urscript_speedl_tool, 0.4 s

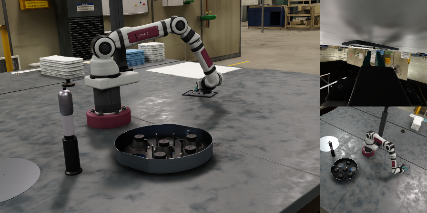R 172 406 1735, -17 38 91, -98 0 -19, 15. Camera 435, -1 27 96, 100 5 0

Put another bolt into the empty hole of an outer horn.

speedl(in_tool([0.013, 0.000, 0.007, 0.05, 0.00, 0.02]), a=5)
rq_move(222)
